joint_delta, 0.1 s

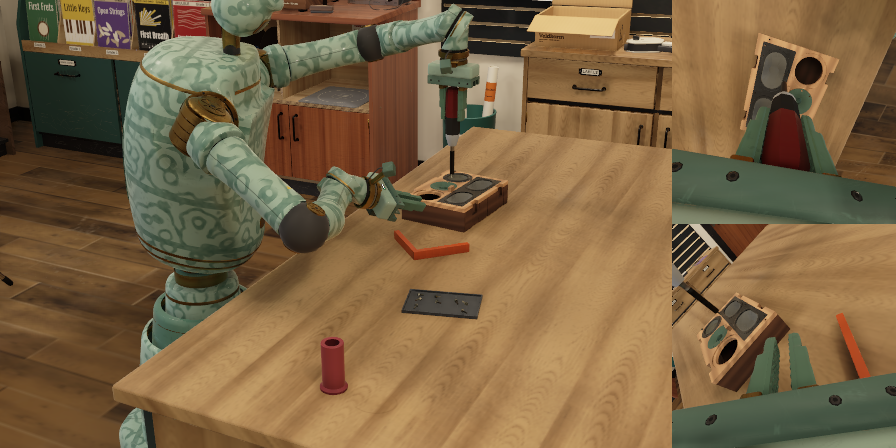R joints 72 39 -92 127 10 -67 -63, 515 -17 108, 77 53 -36, 42 -84 -33, 12. L joints 111 28 -80 76 143 -133 -17, 591 170 259, 0 0 -100, -91 42 0, 31. Torso joints 227. Base. Camera 593 -1972 855, -12 92 -38, 99 12 -3

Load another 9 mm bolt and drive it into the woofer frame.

R488536556510615509596499 L499532491460481507540487 B500500500
